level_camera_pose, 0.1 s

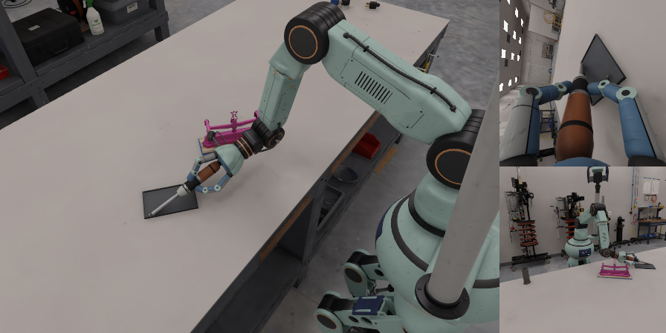R -154 785 681, -80 32 -51, 36 93 2, 22, tips 0 -25 144, 15 7 142, -15 7 142. Base. Camera 836, 0 73 69, 100 1 0
R461696420420532449536593502022t500500500i500500500m500500500 B500500500

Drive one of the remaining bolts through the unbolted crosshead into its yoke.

R460696420420532450536593502007t499529483i484485488m519481484
